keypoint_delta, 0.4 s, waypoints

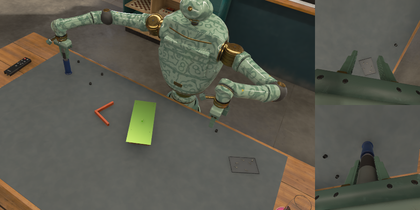R -502 1027 1393, 0 100 0, -86 0 52, 33. L 354 906 800, 0 100 0, 51 0 86, 49. Base. Camera 1930, 7 71 70, 100 -9 0

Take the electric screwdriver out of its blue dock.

R500454500490500507507500496 L558537479532500553470500449
